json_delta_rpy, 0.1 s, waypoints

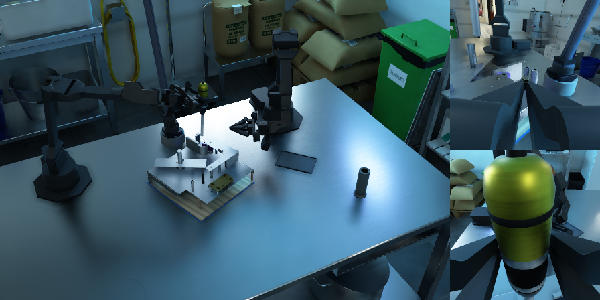R 231 57 329, -15 91 -37, 99 16 0, 34. L 216 173 150, -44 -89 -13, -90 44 1, 2. Camera 1635 -504 1308, -71 32 -63, 42 91 -1

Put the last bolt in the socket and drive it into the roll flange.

{"right": {"position": {"x": -16.1, "y": 63.9, "z": 6.7}, "rotation": {"roll": 0.1, "pitch": 0.1, "yaw": 0.3}, "grip": 0.44}, "left": {"position": {"x": -4.4, "y": -7.8, "z": 0.7}, "rotation": {"roll": 0.3, "pitch": -0.6, "yaw": -0.1}, "grip": 0.00}}
